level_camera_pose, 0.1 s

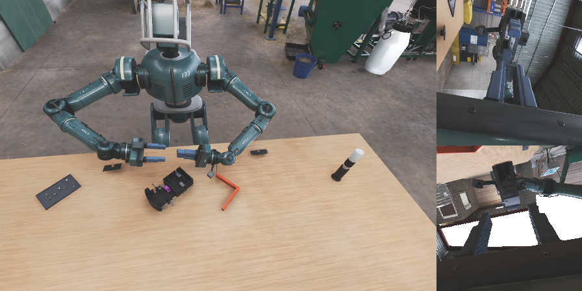R -186 675 532, 97 21 15, -15 0 99, 53. L -116 689 545, -98 -21 -8, 20 -98 3, 12. Base. Camera 863, 5 75 65, 100 -6 0
R453669383597521515485500599053 L471672386402479492520402503012 B500500500

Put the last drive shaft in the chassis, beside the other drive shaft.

L471672386402479492520402503009 B501517500
